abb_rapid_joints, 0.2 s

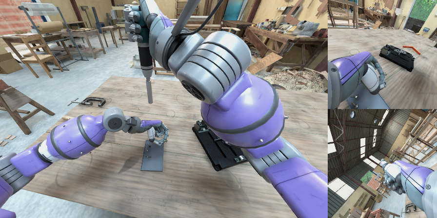R joints 88 10 -46 127 17 -54 128, 439 166 510, 0 99 14, 99 -2 14, 0, tips 54 100 78, 22 35 61, 5 32 59, -11 29 55. L joints 57 51 -42 118 75 -52 39, 428 54 104, -33 -61 -72, -92 38 10, 0, tips 18 -39 106, 19 -54 107, 7 -45 64, -10 -43 56. Torso joints 389. Base. Head 10 42. Camera 182 15 515, 73 13 -67, 18 -98 0
T_ROB_R: MoveAbsJ [88.2,9.8,-46.3,127.1,17.1,-54.1,128.1], vmax, fine, tool0;
T_ROB_R: g_MoveTo 0.0;
T_ROB_R: Set_thumb [54.1,99.6,77.7];
T_ROB_R: Set_index [22.2,35.3,61.3];
T_ROB_R: Set_middle [5.2,31.5,58.8];
T_ROB_R: Set_ring [-11.2,29.0,55.1];
T_ROB_L: MoveAbsJ [57.4,50.9,-42.4,118.4,75.2,-52.1,38.7], vmax, fine, tool0;
T_ROB_L: g_MoveTo 0.0;
T_ROB_L: Set_thumb [18.2,-39.0,105.7];
T_ROB_L: Set_index [19.3,-53.7,107.3];
T_ROB_L: Set_middle [6.6,-44.9,63.7];
T_ROB_L: Set_ring [-10.0,-42.6,56.3];
Set_torso [389.2];
Set_base [0.0,0.0,0.0];
Set_head [10.2,42.1];

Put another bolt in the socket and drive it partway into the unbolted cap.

T_ROB_R: MoveAbsJ [88.5,9.9,-46.3,127.1,17.5,-54.4,128.0], vmax, fine, tool0;
T_ROB_R: Set_thumb [54.0,99.6,77.8];
T_ROB_R: Set_index [21.9,37.6,59.6];
T_ROB_R: Set_middle [5.0,36.1,55.8];
T_ROB_R: Set_ring [-11.4,32.2,51.4];
T_ROB_L: MoveAbsJ [55.5,50.2,-39.6,116.6,84.6,-49.2,36.1], vmax, fine, tool0;
T_ROB_L: Set_thumb [18.2,-42.6,103.6];
T_ROB_L: Set_index [19.3,-50.6,105.0];
T_ROB_L: Set_middle [6.6,-45.1,63.5];
Set_base [0.0,-0.2,0.0];
